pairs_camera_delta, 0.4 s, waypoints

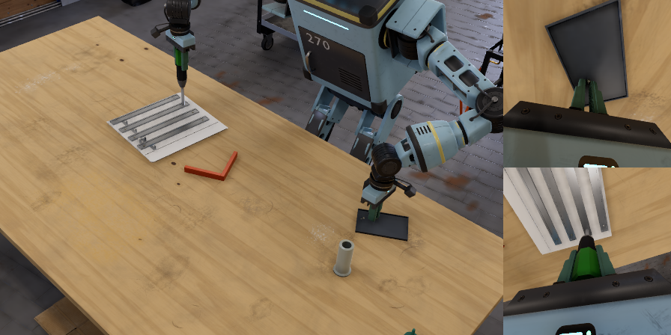R -239 -353 2135, -3 77 63, -60 -52 61, 33. L 357 139 1825, -3 77 64, -67 46 -58, 9. Base. Camera 2036, 3 -77 -64

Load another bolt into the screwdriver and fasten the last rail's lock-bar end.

R: position x=-1 y=+3 z=+3 rotation rx=-0.2 ry=+0.3 rz=+0.0 grip=-33 | L: position x=-1 y=+1 z=+2 rotation rx=+0.1 ry=+0.0 rz=-0.6 grip=+1 | base forward=+0 left=+0 turn_left=+0.0
